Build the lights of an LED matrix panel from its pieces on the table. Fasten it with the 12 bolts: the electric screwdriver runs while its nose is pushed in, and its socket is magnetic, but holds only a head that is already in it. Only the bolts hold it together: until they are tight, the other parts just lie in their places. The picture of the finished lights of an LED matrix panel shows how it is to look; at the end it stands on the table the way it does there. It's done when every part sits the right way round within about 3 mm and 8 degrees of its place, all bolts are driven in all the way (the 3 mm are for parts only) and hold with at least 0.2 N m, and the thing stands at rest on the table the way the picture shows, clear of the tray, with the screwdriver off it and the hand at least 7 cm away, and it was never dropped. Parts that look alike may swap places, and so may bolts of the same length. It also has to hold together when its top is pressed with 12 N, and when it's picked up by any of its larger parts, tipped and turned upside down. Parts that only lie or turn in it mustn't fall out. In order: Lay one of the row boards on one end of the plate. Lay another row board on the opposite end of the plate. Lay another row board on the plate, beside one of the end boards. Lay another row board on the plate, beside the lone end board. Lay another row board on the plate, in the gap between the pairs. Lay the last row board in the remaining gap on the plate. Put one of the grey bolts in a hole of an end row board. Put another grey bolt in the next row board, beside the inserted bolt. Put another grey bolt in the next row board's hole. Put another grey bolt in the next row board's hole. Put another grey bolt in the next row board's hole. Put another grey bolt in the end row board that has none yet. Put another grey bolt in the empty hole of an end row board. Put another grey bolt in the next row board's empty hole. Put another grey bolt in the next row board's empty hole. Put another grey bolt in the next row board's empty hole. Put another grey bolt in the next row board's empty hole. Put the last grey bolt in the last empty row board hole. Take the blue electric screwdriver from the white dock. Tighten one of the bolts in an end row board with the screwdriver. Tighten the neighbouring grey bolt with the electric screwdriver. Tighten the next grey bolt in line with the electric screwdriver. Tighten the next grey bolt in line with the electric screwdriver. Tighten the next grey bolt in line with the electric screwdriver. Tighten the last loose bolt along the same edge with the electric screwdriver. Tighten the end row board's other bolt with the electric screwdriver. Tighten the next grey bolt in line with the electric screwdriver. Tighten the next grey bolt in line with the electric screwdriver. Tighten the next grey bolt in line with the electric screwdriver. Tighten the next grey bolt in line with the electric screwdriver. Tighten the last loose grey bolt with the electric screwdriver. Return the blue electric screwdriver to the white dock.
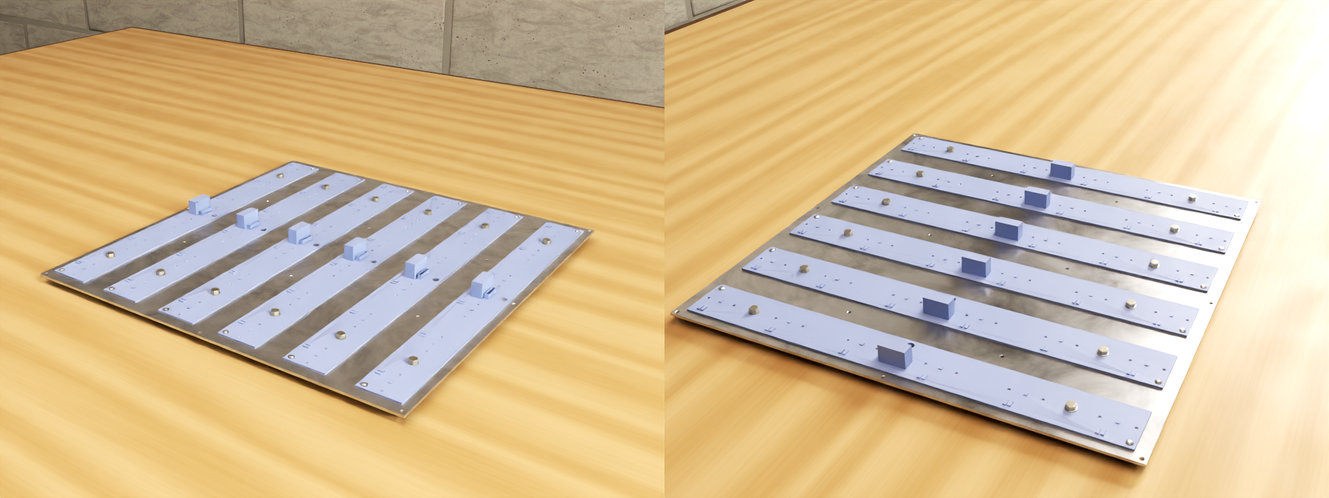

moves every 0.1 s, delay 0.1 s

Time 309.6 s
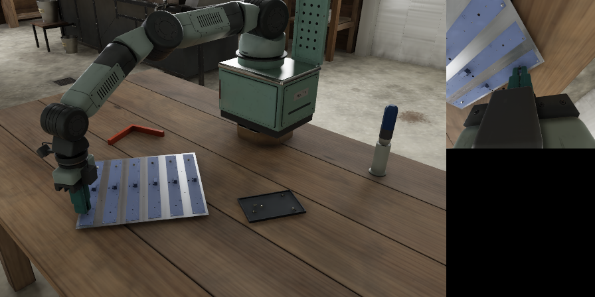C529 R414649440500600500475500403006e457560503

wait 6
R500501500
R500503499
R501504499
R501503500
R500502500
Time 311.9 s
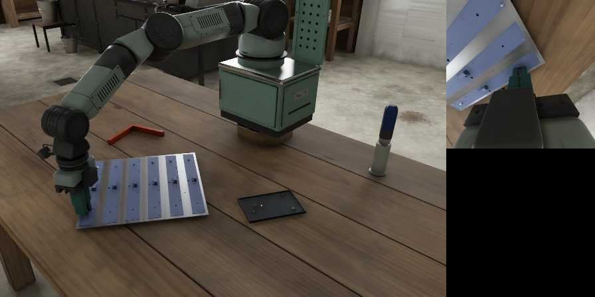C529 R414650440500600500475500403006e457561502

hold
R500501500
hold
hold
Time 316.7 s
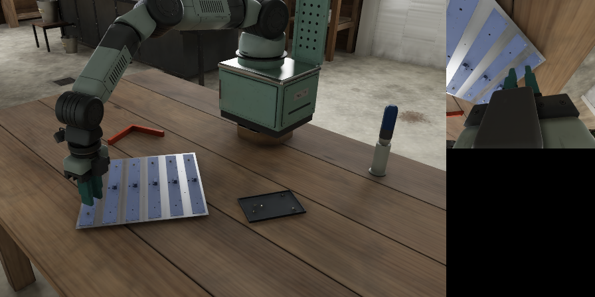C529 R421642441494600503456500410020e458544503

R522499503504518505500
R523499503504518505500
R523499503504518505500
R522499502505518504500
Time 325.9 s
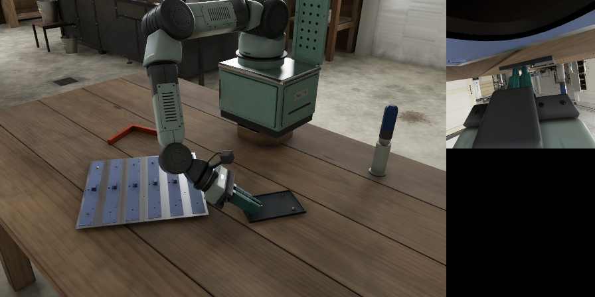C529 R519649443583555491510500600006e465551495

R484476498501504505500
R472477498501507509500
R464486499502510512500
R458494499503511514500
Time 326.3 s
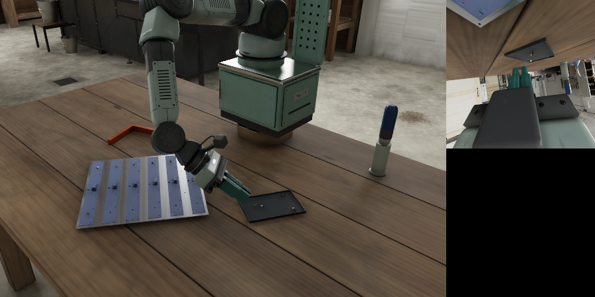C529 R508640442575565484520500598006e464535499

R456499500504511514500
R456500500504511514500
R456501498505512514500
R455502497506512514500
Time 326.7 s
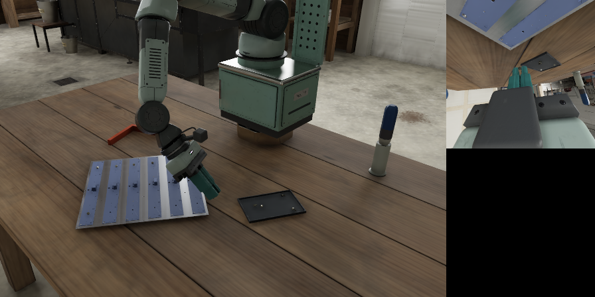C529 R489640442556580478537500593006e466526501

R453502497506511514500
R455501497506511514500
R455501497507512513500
R456502498508511512500
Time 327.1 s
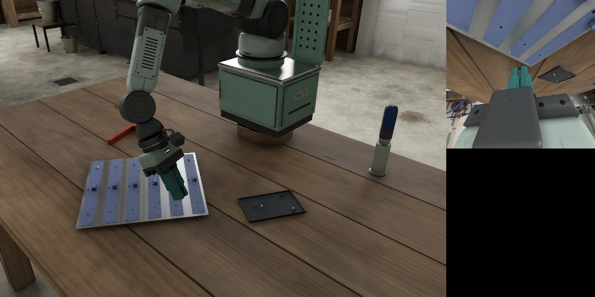C529 R471640441537590478551500586006e470523499

R455502498508511513500
R454502498509512513500
R453502498510512512500
R453504498510511511500
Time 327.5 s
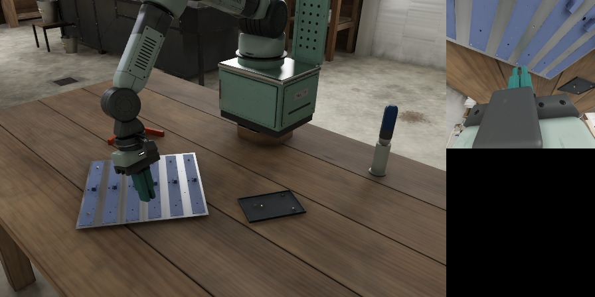C529 R448641440515598487567500574006e478526491

R455506499510511511500
R463510499509510509500
R474515499506507506500
R485517500504503504500
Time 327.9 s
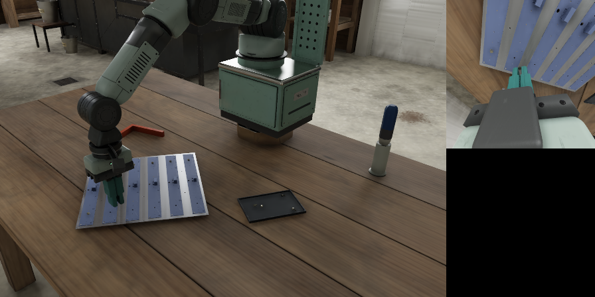C529 R433644440502600498576500565006e480535486

R494514500
R499509500
hold
hold
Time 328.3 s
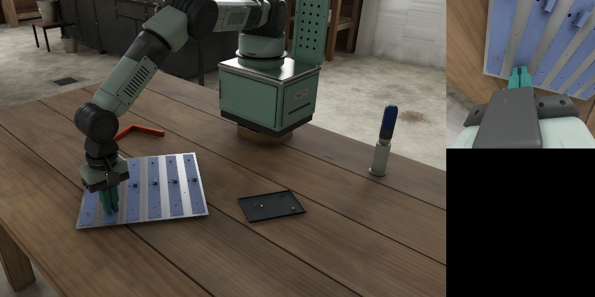C529 R431649440500600500577500564006e479542485

hold
R500500500500501500500
hold
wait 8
R501502500
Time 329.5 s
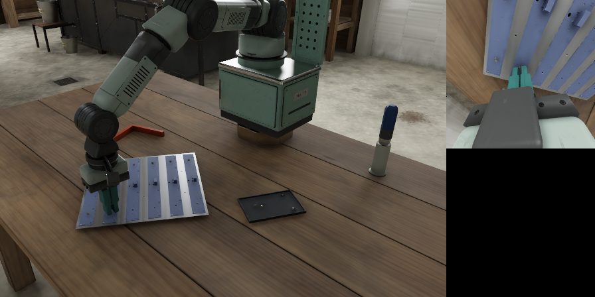C529 R431649440500600500578500563006e479542485

R501503500
R501504500
R500503500
R500503500
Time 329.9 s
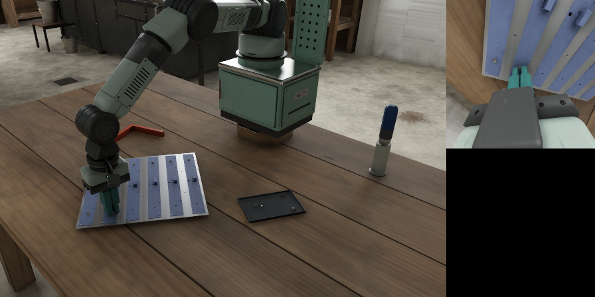C529 R431650440500600500577500563006e479543485

R500503500
hold
hold
hold
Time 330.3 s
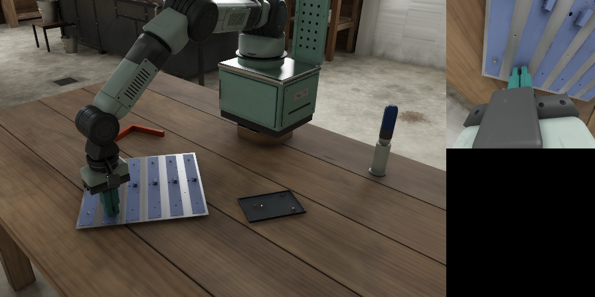C529 R431650440500600500578500563006e479543484

hold
hold
hold
R500502500
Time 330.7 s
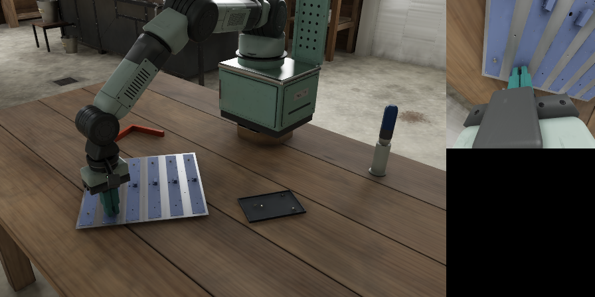C529 R431650440500600500578500563006e479543484

R500500501
hold
R500501501
R501502500
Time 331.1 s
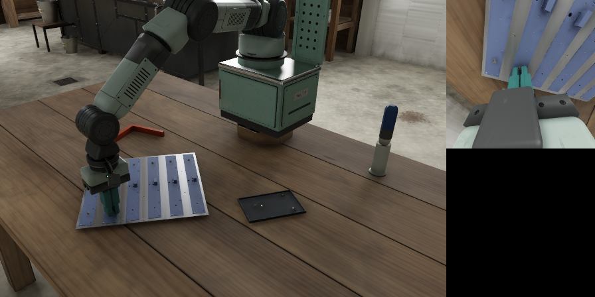C529 R431650440500600500578500563006e479543485

R501502500
hold
hold
hold
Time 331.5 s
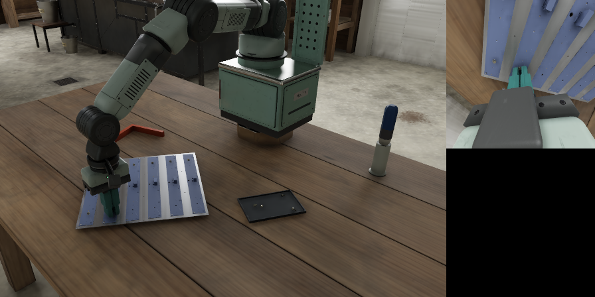C529 R431651440499600500577501563006e479543485

hold
hold
R501501500500500499515
R501501500500500499512
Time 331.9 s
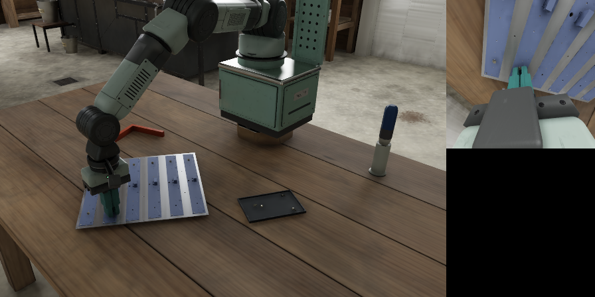C529 R431651440500600500577500563006e479543485

hold
hold
hold
hold
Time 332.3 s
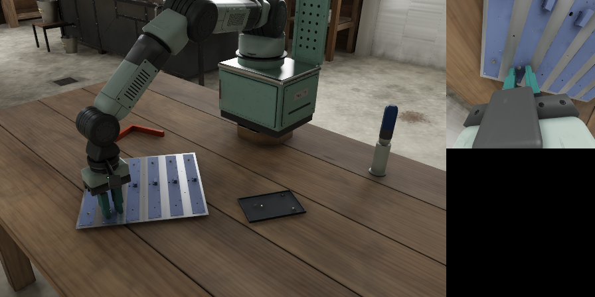C529 R431651440500600500577500563018e479544485

hold
hold
hold
hold
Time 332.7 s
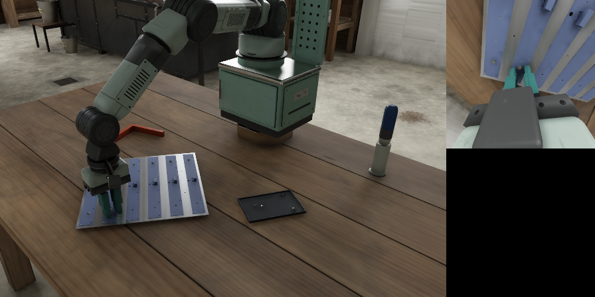C529 R431651440500600500577500563018e479544485

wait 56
R500499500
R500494500
R502488500499499500505
R512481502497496498500
R524478504496493496500
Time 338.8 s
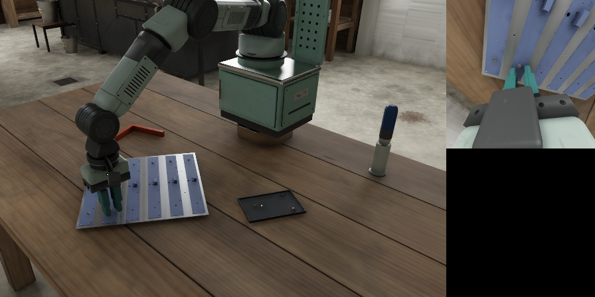C529 R432647440501600499577500564019e480537486

R535483507494490494497
R544491509492488492500
R545496510492487491500
R546497509493487490500e487480519
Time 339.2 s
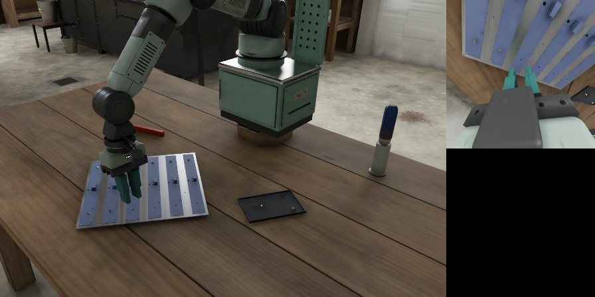C529 R446642443509599491567501574020e480525490

R546498509493487489500
R546498509494487489500
R545498509494487489500
R547498510495486489500
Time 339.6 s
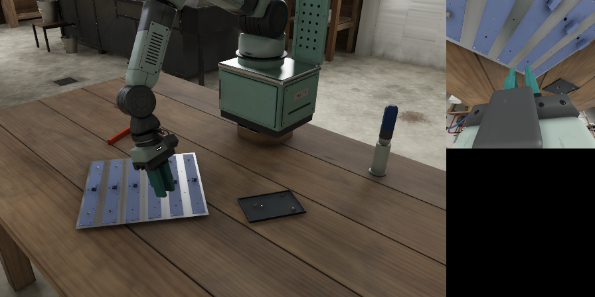C529 R468640447528595484549500587020e474518499

R546498510495487488500
R545498509496487488500
R546498509496487488500
R545498508497487488500
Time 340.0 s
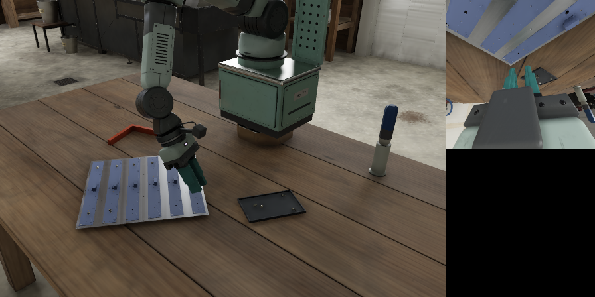C529 R486640451545588484533500594020e470518502

R545499508498486487500
R544500509498486488500
R544500510498487488500
R545499511499487487500
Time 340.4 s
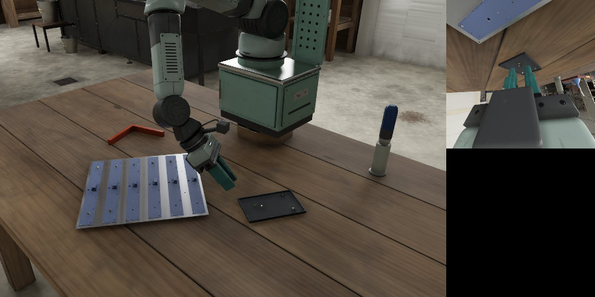C529 R506639454562578492513500599020e468523501

R545499510500487487500
R544500509501487488500
R541502508501487489500
R540504507501488489500
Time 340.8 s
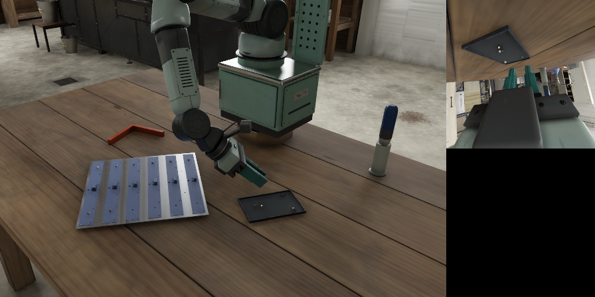C529 R525639458576565505494500600020e469531496

R529511505501492492500
R518518503501495495500
R508516501
R502512500
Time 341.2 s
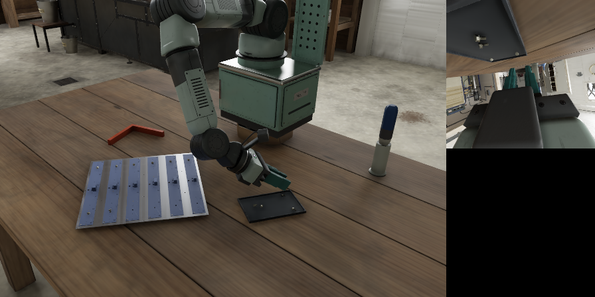C529 R539645461582555517479500598020e472544490

R500506500
hold
hold
hold
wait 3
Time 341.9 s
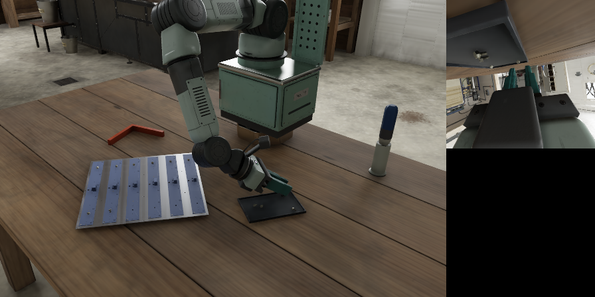C529 R539647461582555517480500598020e472545489

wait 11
R500500500500500500490
R499501499500499500500
R498502498500497500500
R499501499500497500500
R500500500500498500500
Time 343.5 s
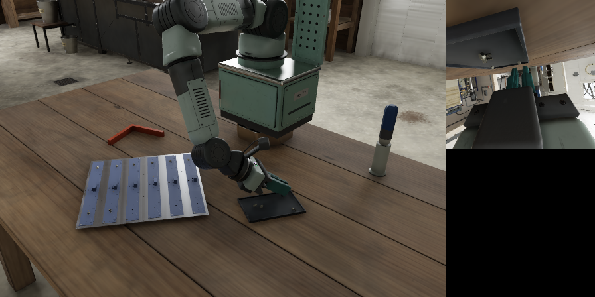C529 R539647460581555519477500597010e473546488

R499501499500499500500
R499503499
R500505500
R501505501
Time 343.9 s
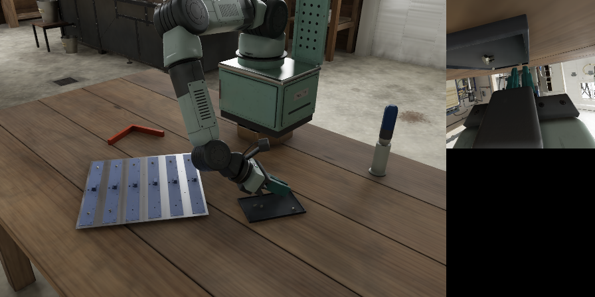C529 R538648460581555520476500597010e474546488

R500505501
R500505500
R500504500
hold
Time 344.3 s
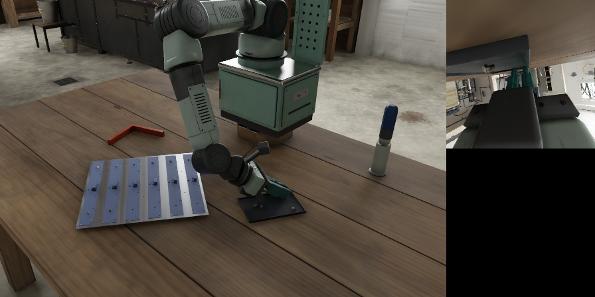C529 R539650460581554520476500597010e474548488

hold
hold
hold
R500501500500500500490
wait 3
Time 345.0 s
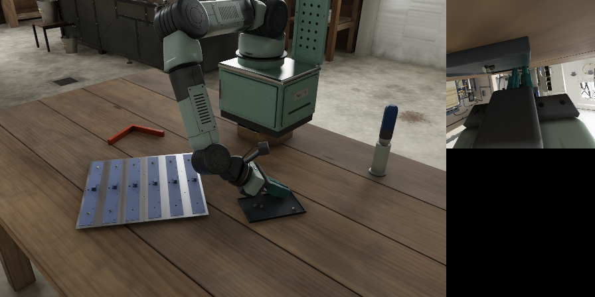C529 R539650460582554520476500597006e474549488

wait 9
R500495500
R499488499500500501500
R491479497499502503500
R480474496499504506500
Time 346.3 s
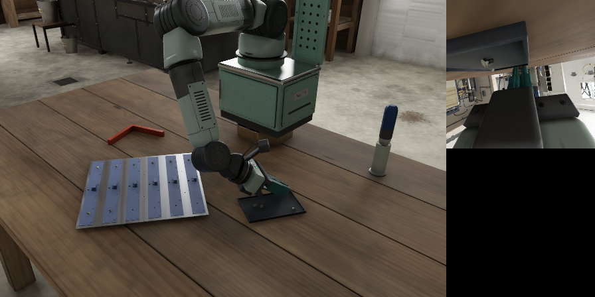C529 R538648460581555520476500597006e474546488

R467480495498508510500
R458490493498510513500
R453497492498511514500
R452501491499512515500e495479514
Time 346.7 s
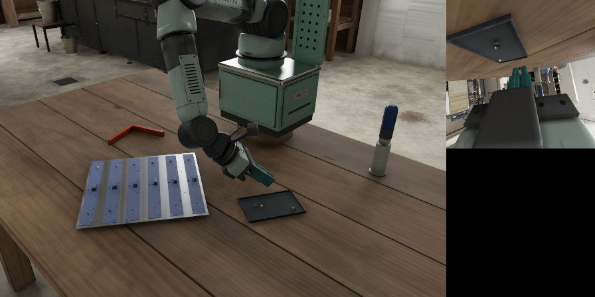C529 R523639458573568508488500599006e471529495

R451502491499512515500
R451502490500512515500
R452501490501511515500
R452500491501511515500
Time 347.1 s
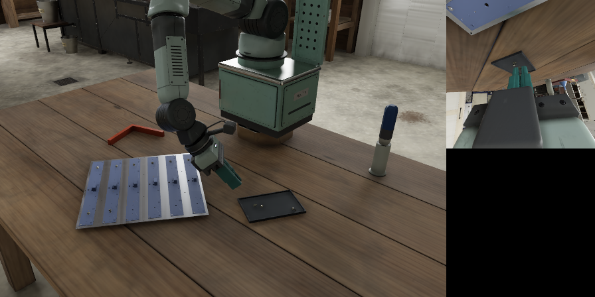C529 R504640454559581498504500600006e471523499

R452500491501511515500
R451501491502512515500
R451502490503512515500
R454503490504511514500
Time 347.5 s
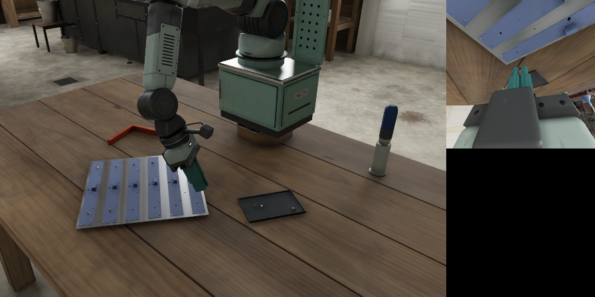C529 R480640450536593491524500597006e476518497

R452502490505511515500
R451502490505512514500
R451504491506512514500
R455506493506511513500
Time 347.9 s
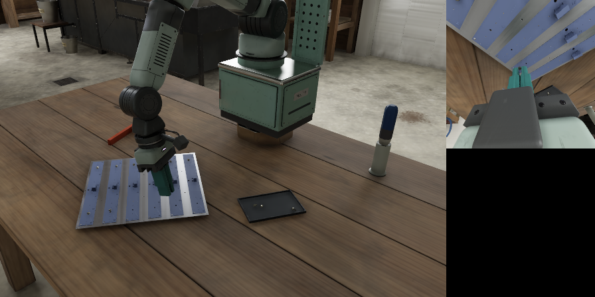C529 R461641446517598493539500592006e480520493

R465511493505508511500
R475517494504506507500
R487517497502503504500
R496513499
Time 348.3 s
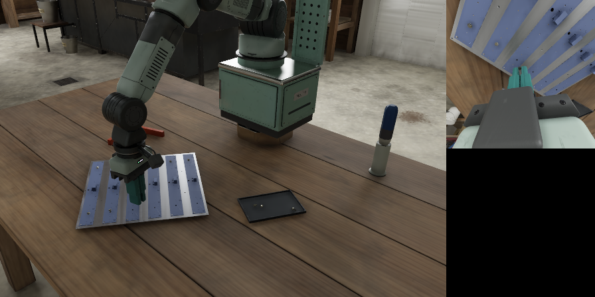C529 R445645443501600500550500586006e484529486

R500507500
hold
R500501500
hold
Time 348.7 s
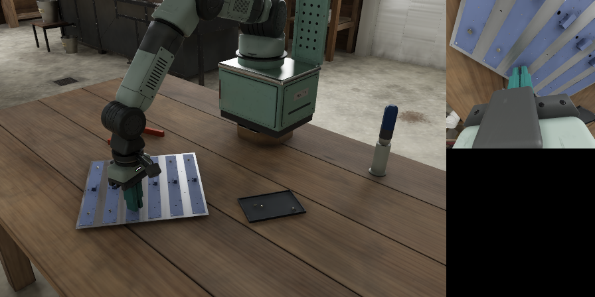C529 R444649443500600500551500586006e483532485

hold
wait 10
R500501500
R500503501
R500504501
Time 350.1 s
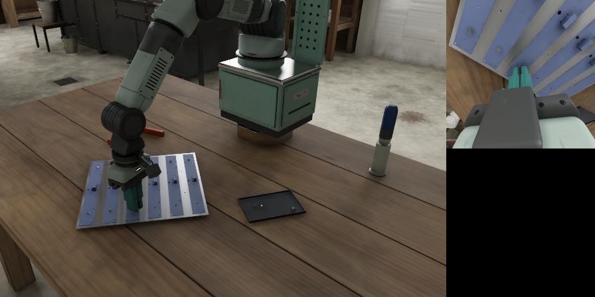C529 R444649443500600500551500586006e483532485

R500503500
R500502500
R500503500
R500502500
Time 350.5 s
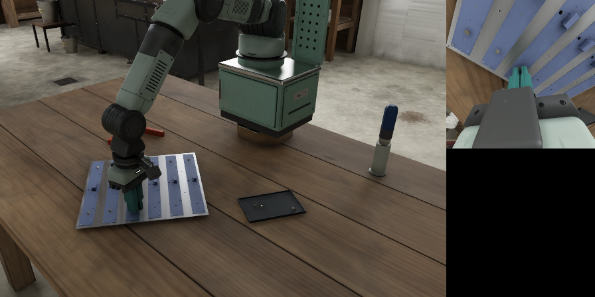C529 R444651443500600500551500586006e483534485

hold
hold
hold
hold
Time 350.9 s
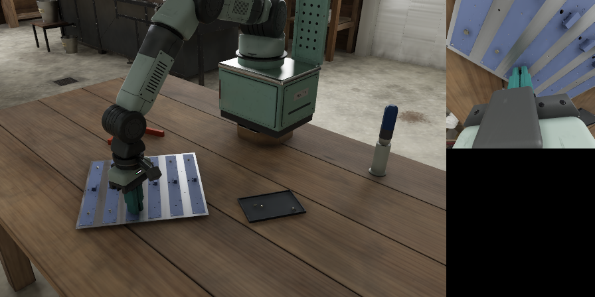C529 R444651443500600500551500586006e483534485

R500500500500500500515
R500500500500500500512
hold
hold
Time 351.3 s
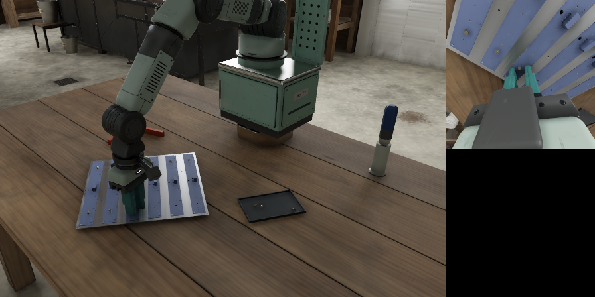C529 R444651443500600500551500586018e483534485

hold
hold
hold
hold
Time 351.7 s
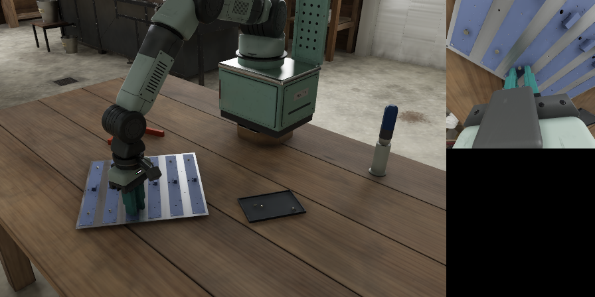C529 R444651443500600500551500586018e483534485

hold
hold
hold
hold
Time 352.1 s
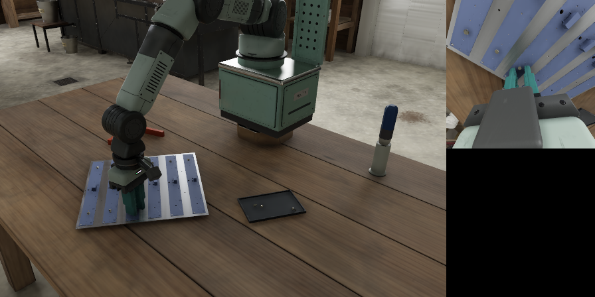C529 R444651443500600500551500586018e483534485

hold
hold
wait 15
R500494500
R502487500500500500505
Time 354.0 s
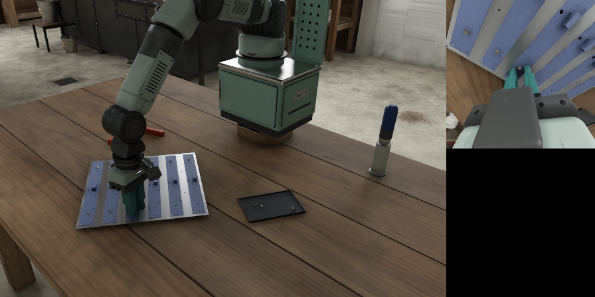C529 R445651443500600500551500586018e483534485

R514481500498500497500
R529479501496500493500
R542483501494500489497
R554491502492500486500
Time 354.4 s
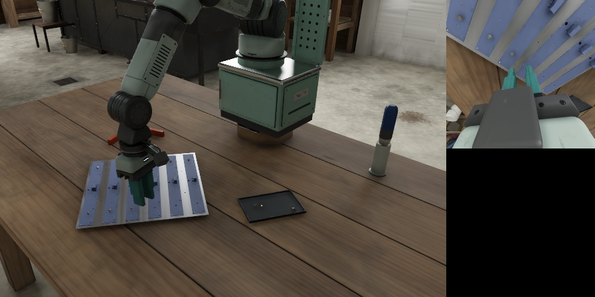C529 R453643443507600495551501586023e484525487

R558496502492499485500
R559498501492499485500
R557498501492500485500
R556496502492500485500
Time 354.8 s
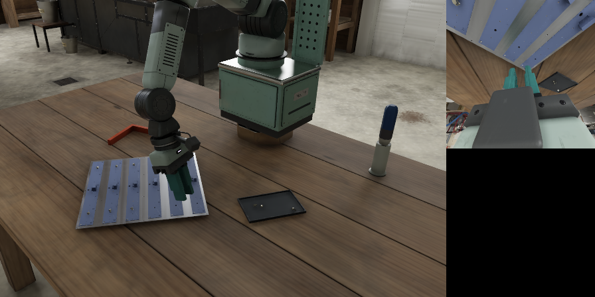C529 R478641444528595484550500586020e480518494

R556496502491500485500
R557498501491499485500
R557499501492499485500
R556500501492500485500
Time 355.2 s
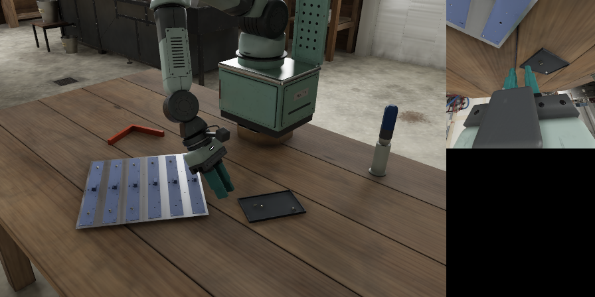C529 R503640444548583472550500587020e471519501

R557500501492500485500
R558499500492500485500
R557501500492500485500
R554503501492500486500
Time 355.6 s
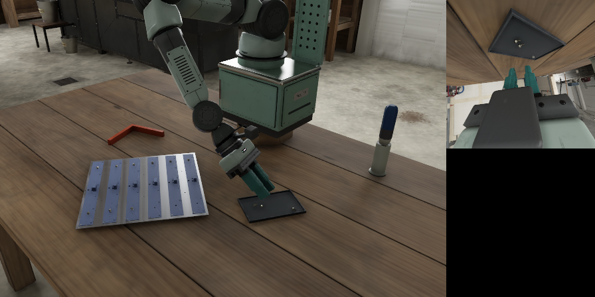C529 R528640444564568464549500587020e458535506

R539510500494500489500
R524518500496500493500
R511518500
R503513501499500499500
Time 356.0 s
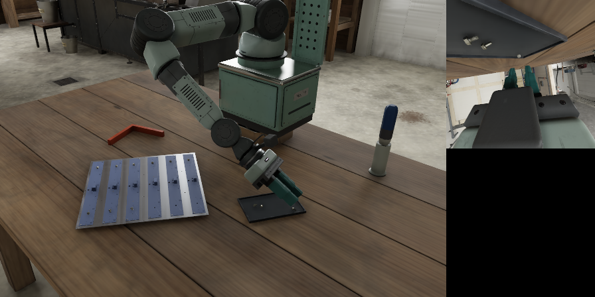C529 R543645444573555459549500587020e452562510

R499507501
R499503501
hold
hold
